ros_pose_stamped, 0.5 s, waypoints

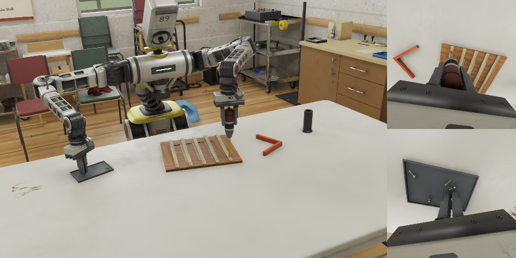R 349 -442 16, 0 0 -100, 62 -78 0, 6. L 534 114 174, 0 0 -100, -26 -97 0, 36. Base. Camera 1744 -518 734, -85 34 -39, 39 92 -5
right_pose: {position: {x: 0.3486, y: -0.4421, z: 0.0163}, orientation: {x: 0.944, y: 0.329, z: 0.000, w: 0.000}}
right_gripper: {position: 0.0060}
left_pose: {position: {x: 0.5341, y: 0.1141, z: 0.1738}, orientation: {x: -0.991, y: 0.131, z: -0.001, w: 0.000}}
left_gripper: {position: 0.0360}
base: {forward: 0.0000, left: 0.0000, turn_left: 0.000}

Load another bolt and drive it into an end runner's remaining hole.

right_pose: {position: {x: 0.3407, y: -0.4476, z: 0.0156}, orientation: {x: 0.944, y: 0.329, z: 0.000, w: 0.000}}
right_gripper: {position: 0.0210}
left_pose: {position: {x: 0.5347, y: 0.1143, z: 0.1684}, orientation: {x: -0.991, y: 0.132, z: -0.002, w: 0.002}}
left_gripper: {position: 0.0000}
base: {forward: -0.0001, left: 0.0000, turn_left: 0.000}
